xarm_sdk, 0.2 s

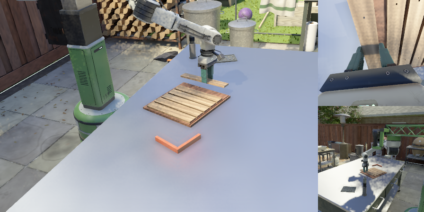R 725 -102 828, -1 -6 -100, -23 -97 6, 41. Base. Camera 1254 -1514 1559, -44 75 -50, 89 45 -10
arm.set_servo_cartesian([724.8, -102.3, 828.1, 176.3, 0.0, -13.2])
arm.set_gripper_position(374)
base.move(0.0, 0.0, 0.0)

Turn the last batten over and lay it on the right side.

arm.set_servo_cartesian([731.1, -124.1, 821.7, 175.2, 0.3, -15.7])
arm.set_gripper_position(315)
